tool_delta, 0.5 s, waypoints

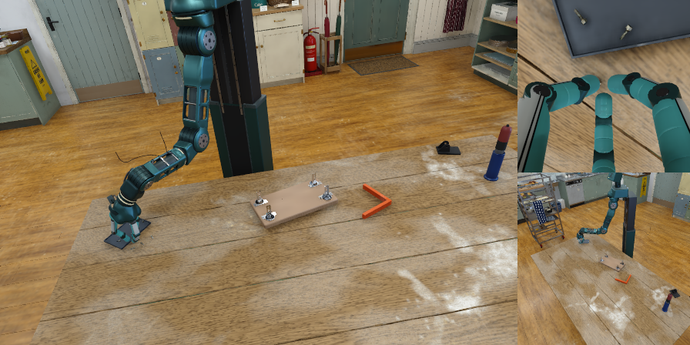R -538 827 882, -11 99 -4, 95 12 30, 11, tips 0 -14 152, 12 7 152, -11 7 152. Base. Camera 870, -6 56 82, 99 11 0

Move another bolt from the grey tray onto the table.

R610502500510503519499t500500500i500500500m499500500
